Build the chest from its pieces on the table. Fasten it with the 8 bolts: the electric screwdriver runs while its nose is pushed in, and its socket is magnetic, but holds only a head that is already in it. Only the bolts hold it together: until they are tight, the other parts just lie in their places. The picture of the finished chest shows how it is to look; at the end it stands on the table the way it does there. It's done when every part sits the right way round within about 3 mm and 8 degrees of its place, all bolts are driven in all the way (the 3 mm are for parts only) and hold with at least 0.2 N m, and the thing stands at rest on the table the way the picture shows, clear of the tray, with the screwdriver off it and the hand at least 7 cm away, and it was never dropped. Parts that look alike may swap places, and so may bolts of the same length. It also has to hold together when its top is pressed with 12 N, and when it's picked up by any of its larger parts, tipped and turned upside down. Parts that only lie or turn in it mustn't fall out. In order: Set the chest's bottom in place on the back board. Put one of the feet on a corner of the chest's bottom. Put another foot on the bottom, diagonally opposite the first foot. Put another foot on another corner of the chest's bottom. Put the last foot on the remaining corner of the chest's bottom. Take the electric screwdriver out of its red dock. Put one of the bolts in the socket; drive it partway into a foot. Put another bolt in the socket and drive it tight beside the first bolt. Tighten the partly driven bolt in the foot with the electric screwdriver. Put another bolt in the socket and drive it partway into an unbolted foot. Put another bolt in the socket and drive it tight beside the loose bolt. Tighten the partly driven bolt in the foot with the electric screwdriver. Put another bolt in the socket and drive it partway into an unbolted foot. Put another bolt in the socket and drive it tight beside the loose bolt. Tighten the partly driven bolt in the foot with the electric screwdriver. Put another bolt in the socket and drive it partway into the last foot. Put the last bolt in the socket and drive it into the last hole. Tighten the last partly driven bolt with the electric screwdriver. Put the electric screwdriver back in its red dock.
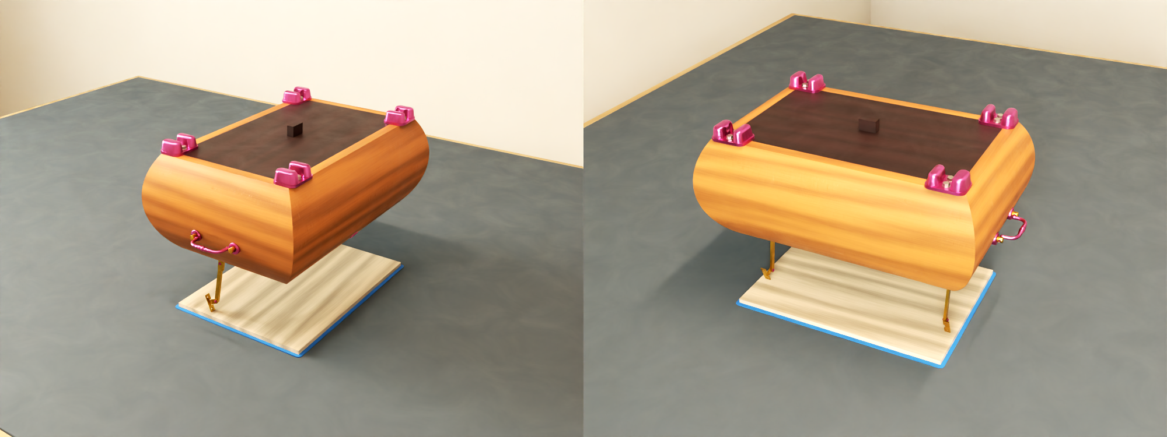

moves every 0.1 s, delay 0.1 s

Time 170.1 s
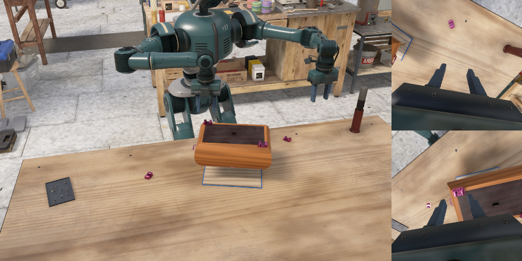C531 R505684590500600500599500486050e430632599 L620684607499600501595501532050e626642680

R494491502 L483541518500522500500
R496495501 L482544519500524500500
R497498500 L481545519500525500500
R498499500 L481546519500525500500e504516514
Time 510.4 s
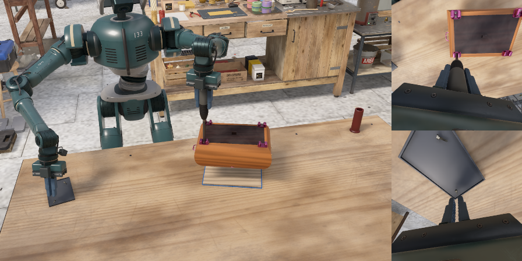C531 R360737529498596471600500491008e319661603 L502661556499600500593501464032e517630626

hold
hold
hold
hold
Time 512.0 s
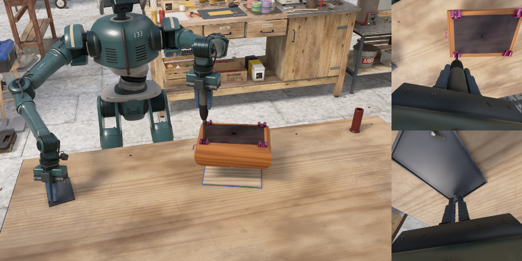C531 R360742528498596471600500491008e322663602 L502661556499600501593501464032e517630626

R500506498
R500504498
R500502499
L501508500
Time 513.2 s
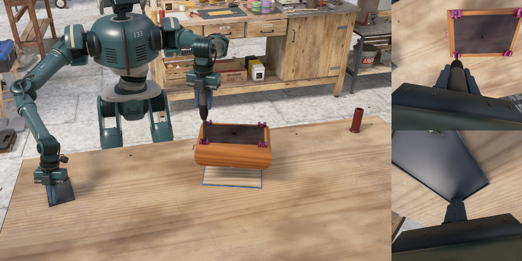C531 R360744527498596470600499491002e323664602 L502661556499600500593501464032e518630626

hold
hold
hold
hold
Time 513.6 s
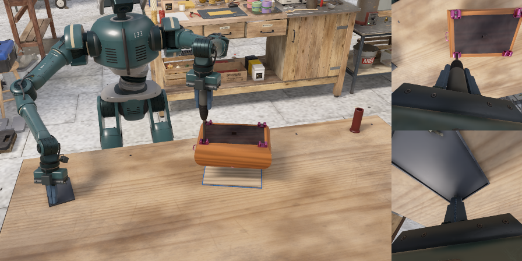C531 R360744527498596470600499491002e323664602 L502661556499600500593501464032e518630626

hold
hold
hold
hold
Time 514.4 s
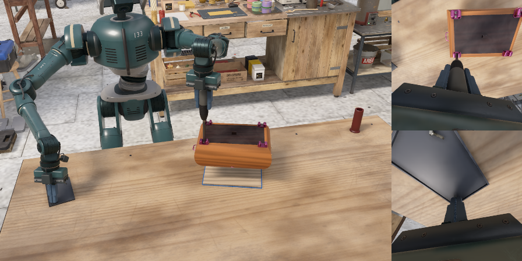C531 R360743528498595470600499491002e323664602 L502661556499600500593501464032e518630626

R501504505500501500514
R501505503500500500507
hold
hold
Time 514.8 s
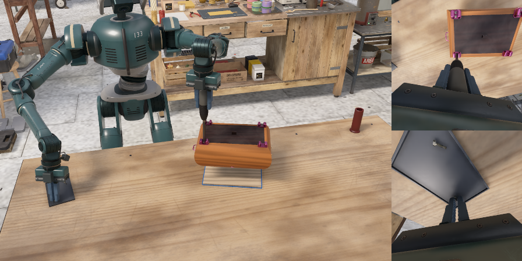C531 R360744530498595470600499491007e321664603 L502661556499600500593501464032e518630626

R501500500502500500500
R501501500505501500500
R501501499509501499500
R500502500514500499500
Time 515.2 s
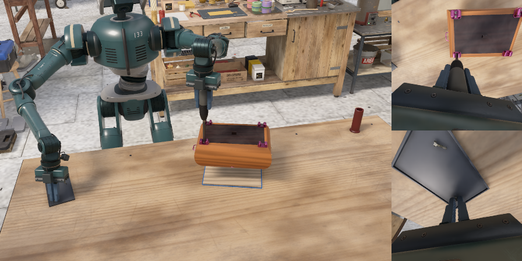C531 R360744530498597475600500490007e322664603 L502661556499600500593501464032e518630626

R499502500517500499500
R501502500514500499500
R501501500509500499500
R501500500506500500500
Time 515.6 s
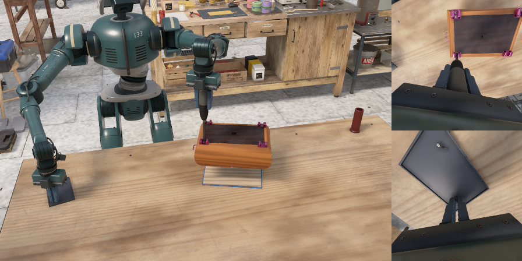C531 R360744530500600495600500490007e331665598 L502661556499600500593501464032e518630626

hold
R501500499502500500500
R500501499501500500493
hold
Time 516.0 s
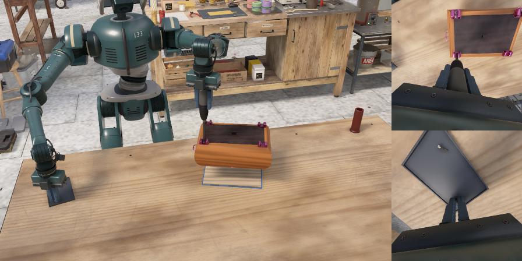C531 R360744530500600500599500490007e335665597 L502661556499600500593501464032e518630626

R500501500
hold
hold
hold
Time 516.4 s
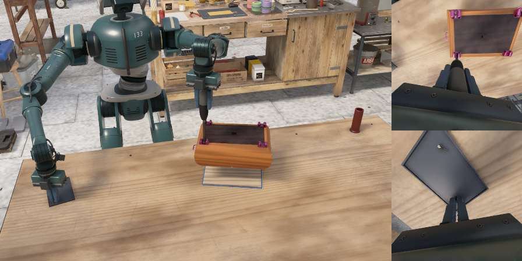C531 R360744530500600500600500490006e335665597 L502661556499600500593501464032e518630626

hold
hold
hold
hold
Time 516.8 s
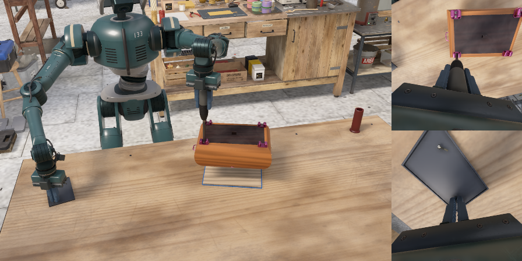C531 R360744530500600500600500490006e335665597 L502661556499600500593501464032e518630626

hold
hold
hold
hold
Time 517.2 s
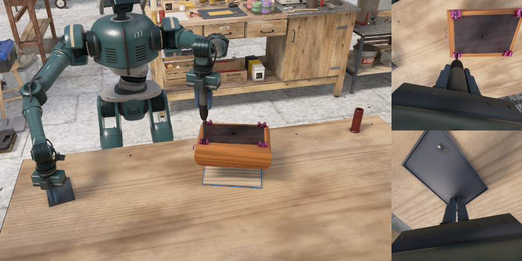C531 R360744530500600500600500490006e335665597 L502661556499600500593501464032e518630626

hold
hold
hold
hold
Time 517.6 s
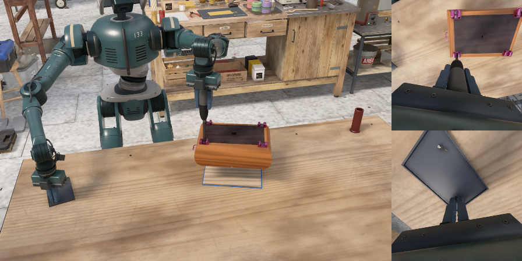C531 R360744530500600500600500490006e335665597 L502661556499600500593501464032e518630626

hold
hold
hold
hold
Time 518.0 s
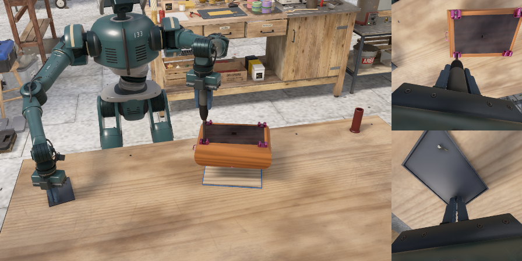C531 R360744530500600500600500490006e335665597 L502661556499600500593501464032e518630626

hold
hold
hold
hold
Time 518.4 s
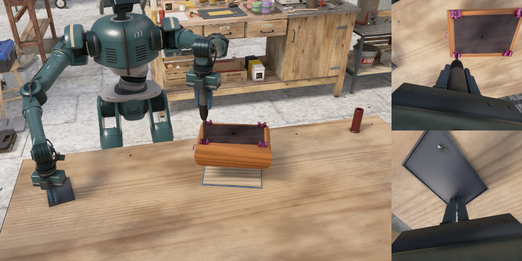C531 R360744530500600500600500490006e335665597 L502661556499600500593501464032e518630626

hold
hold
hold
hold
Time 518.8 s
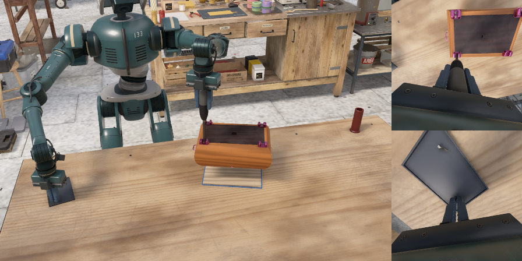C531 R360744530500600500600500490006e335665597 L502661556499600500593501464032e518630626

hold
hold
hold
hold
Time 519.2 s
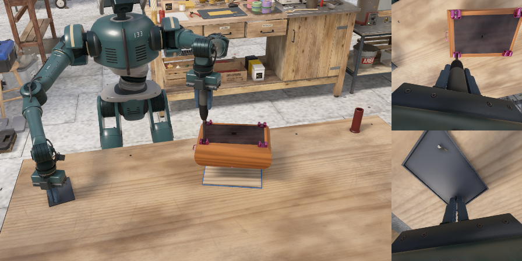C531 R360744530500600500600500490006e335665597 L502661556499600500593501464032e518630626

hold
hold
hold
hold
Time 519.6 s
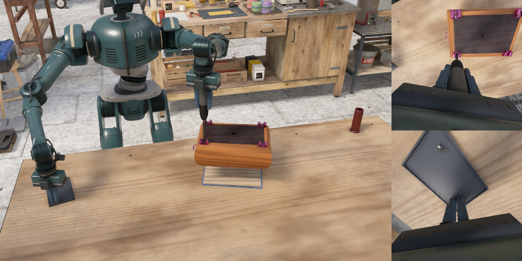C531 R360744530500600500600500490006e335665597 L502661556499600500593501464032e518630626

hold
hold
hold
hold
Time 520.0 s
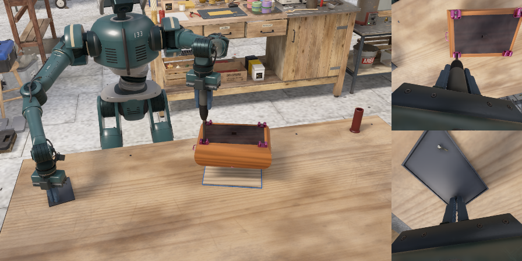C531 R360744530500600500600500490006e335665597 L502661556499600500593501464032e518630626

hold
hold
hold
hold
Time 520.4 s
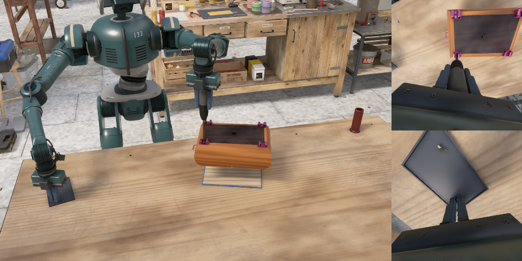C531 R360744530500600500600500490006e335665597 L502661556499600500593501464032e518630626

hold
hold
hold
hold
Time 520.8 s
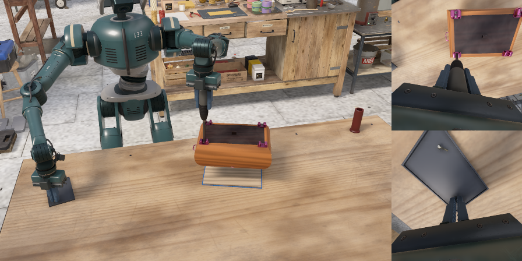C531 R360744530500600500600500490006e335665597 L502661556499600500593501464032e518630626

hold
hold
hold
hold
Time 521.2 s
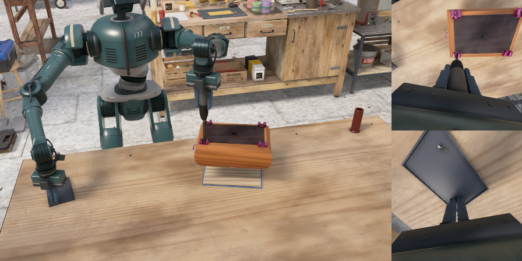C531 R360744530500600500600500490006e335665597 L502661556499600500593501464032e518630626

hold
hold
hold
hold
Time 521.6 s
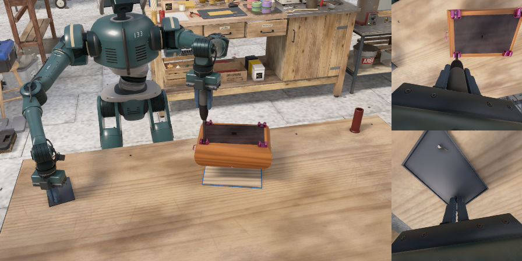C531 R360744530500600500600500490006e335665597 L502661556499600500593501464032e518630626

hold
hold
hold
hold
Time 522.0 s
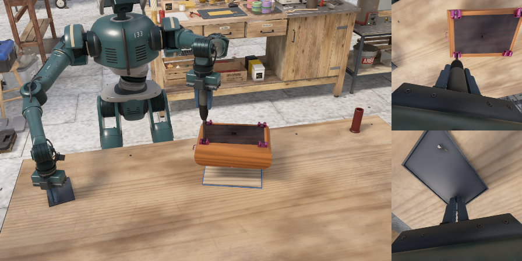C531 R360744530500600500600500490006e335665597 L502661556499600500593501464032e518630626

hold
hold
hold
hold
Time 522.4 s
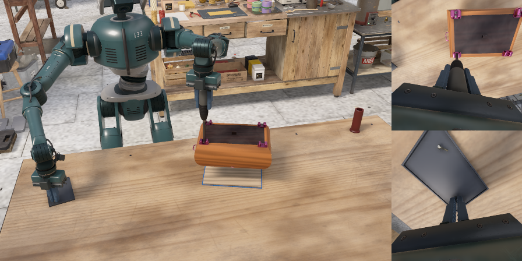C531 R360744530500600500600500490006e335665597 L502661556499600500593501464032e518630626

hold
hold
hold
hold
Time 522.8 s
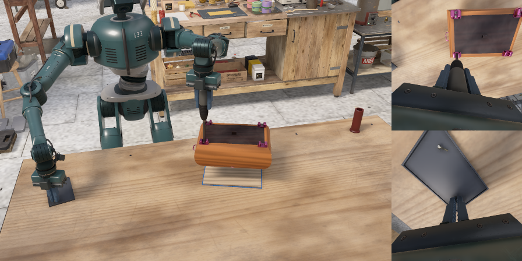C531 R360744530500600500600500490006e335665597 L502661556499600500593501464032e518630626

hold
hold
hold
hold
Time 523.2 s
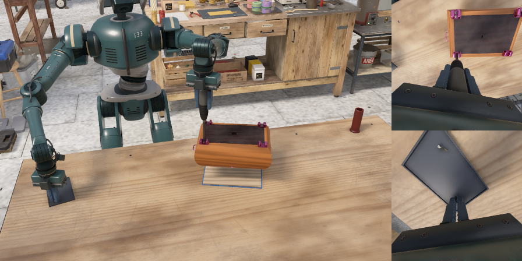C531 R360744530500600500600500490006e335665597 L502661556499600500593501464032e518630626

hold
hold
hold
hold
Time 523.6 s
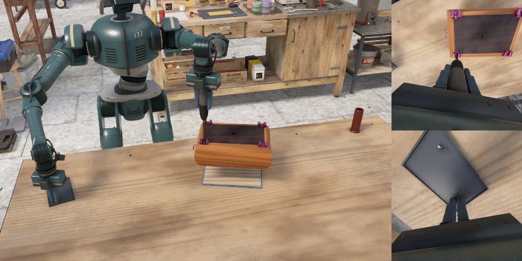C531 R360744530500600500600500490006e335665597 L502661556499600500593501464032e518630626

hold
hold
hold
hold
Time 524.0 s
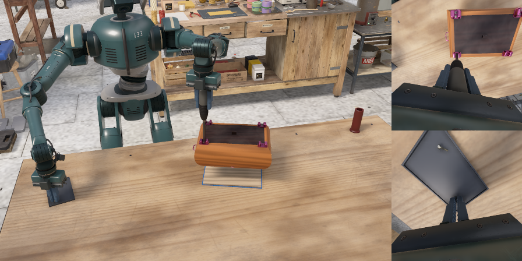C531 R360744530500600500600500490006e335665597 L502661556499600500593501464032e518630626

hold
hold
hold
hold
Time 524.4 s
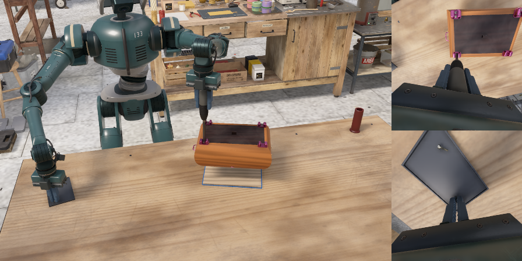C531 R360744530500600500600500490006e335665597 L502661556499600500593501464032e518630626

hold
hold
hold
hold
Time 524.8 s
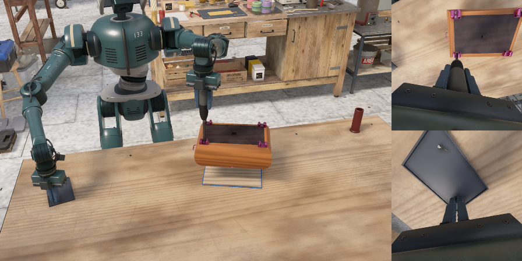C531 R360744530500600500600500490006e335665597 L502661556499600500593501464032e518630626

hold
hold
hold
hold
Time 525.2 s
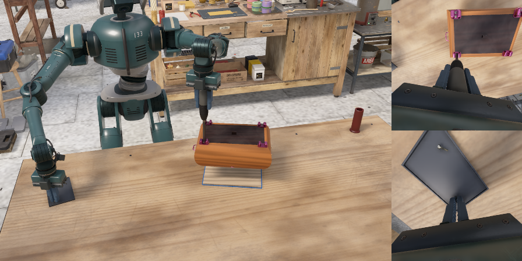C531 R360744530500600500600500490006e335665597 L502661556499600500593501464032e518630626

hold
hold
hold
hold
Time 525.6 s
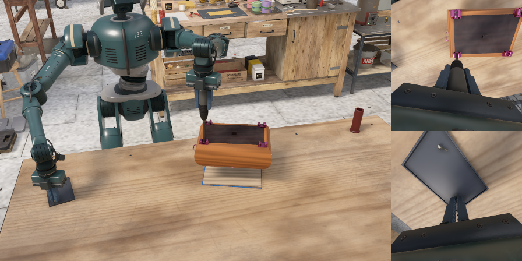C531 R360744530500600500600500490006e335665597 L502661556499600500593501464032e518630626

hold
hold
hold
hold
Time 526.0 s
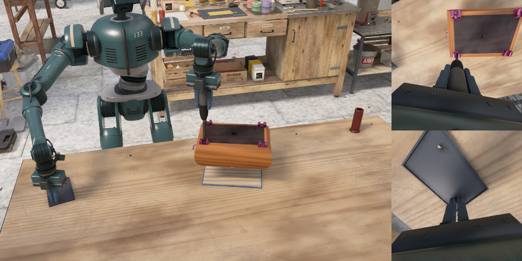C531 R360744530500600500600500490006e335665597 L502661556499600500593501464032e518630626

hold
hold
hold
hold
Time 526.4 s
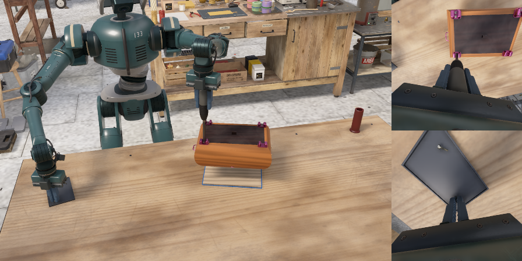C531 R360744530500600500600500490006e335665597 L502661556499600500593501464032e518630626

hold
hold
hold
hold
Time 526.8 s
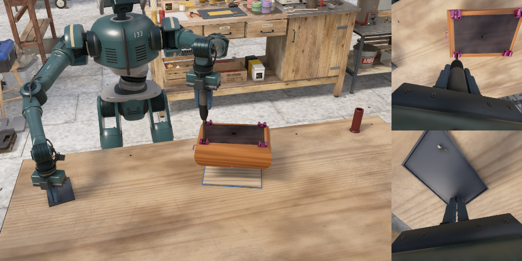C531 R360744530500600500600500490006e335665597 L502661556499600500593501464032e518630626

hold
hold
hold
hold
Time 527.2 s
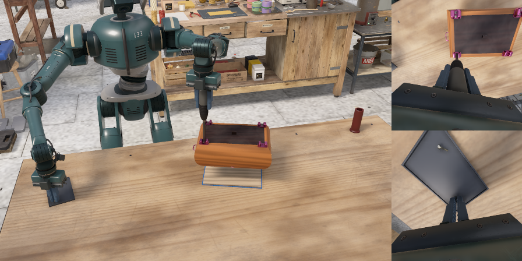C531 R360744530500600500600500490006e335665597 L502661556499600500593501464032e518630626

hold
hold
hold
hold
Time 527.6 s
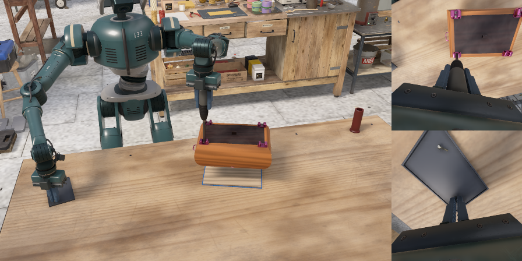C531 R360744530500600500600500490006e335665597 L502661556499600500593501464032e518630626

hold
hold
hold
hold
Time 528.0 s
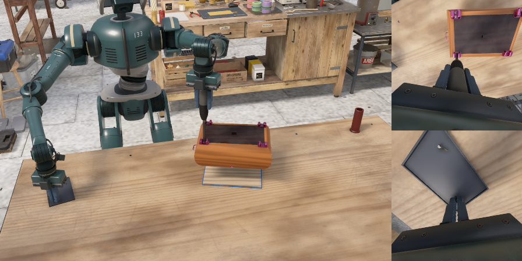C531 R360744530500600500600500490006e335665597 L502661556499600500593501464032e518630626

hold
hold
hold
hold
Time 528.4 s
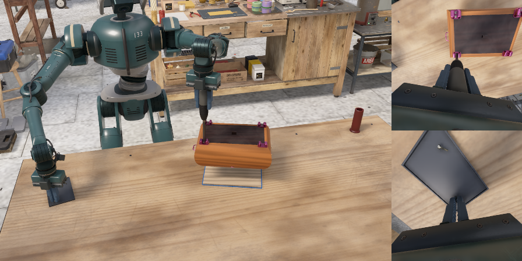C531 R360744530500600500600500490006e335665597 L502661556499600500593501464032e518630626

hold
hold
hold
hold
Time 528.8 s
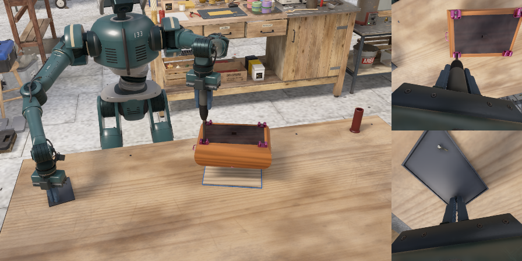C531 R360744530500600500600500490006e335665597 L502661556499600500593501464032e518630626

hold
hold
hold
hold
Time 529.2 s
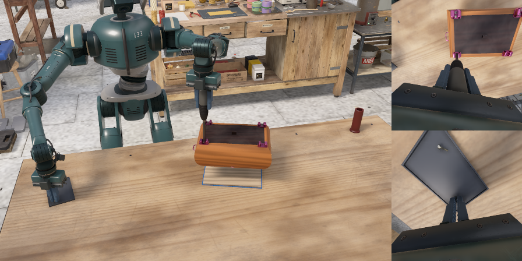C531 R360744530500600500600500490006e335665597 L502661556499600500593501464032e518630626

R500501499500500500514
R500501499500500500504
hold
hold
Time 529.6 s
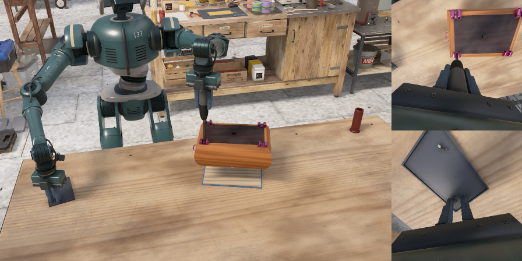C531 R360744530500600500600500490013e335665597 L502661556499600500593501464032e518630626

R500501498
hold
R499502498
hold
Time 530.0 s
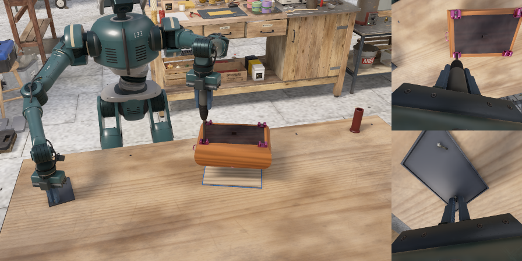C531 R360745530500600500600500490010e336665597 L502661556499600500593501464032e518630626

hold
R500501500500500500490
hold
hold
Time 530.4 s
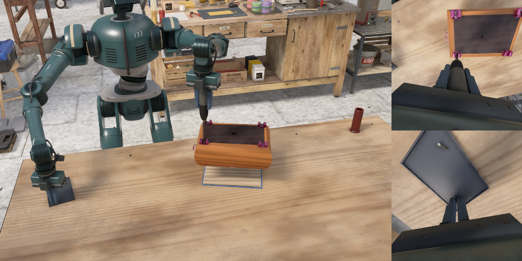C531 R360745530500600499600500490003e336665597 L502661556499600500593501464032e518630626

R500501499
hold
hold
hold
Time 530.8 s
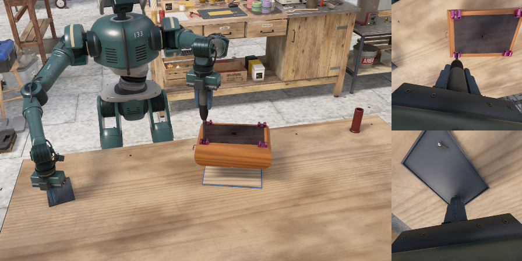C531 R360745530500600500600500490002e336665597 L502661556499600500593501464032e518630626

hold
hold
hold
hold
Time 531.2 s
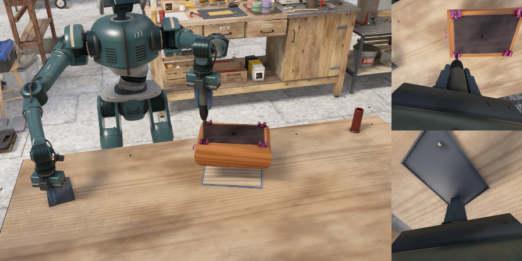C531 R360745530500600500600500490002e336665597 L502661556499600500593501464032e518630626

hold
hold
hold
hold
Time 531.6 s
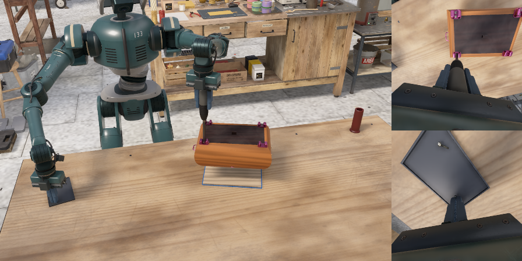C531 R360745530500600500600500490002e336665597 L502661556499600500593501464032e518630626

hold
hold
hold
hold
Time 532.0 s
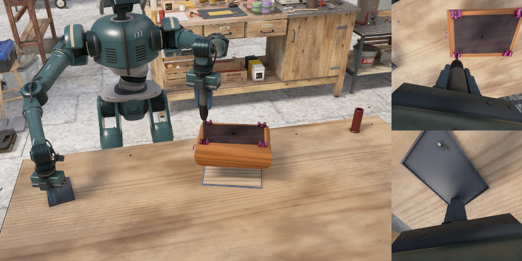C531 R360745530500600500600500490002e336665597 L502661556499600500593501464032e518630626

hold
hold
hold
hold
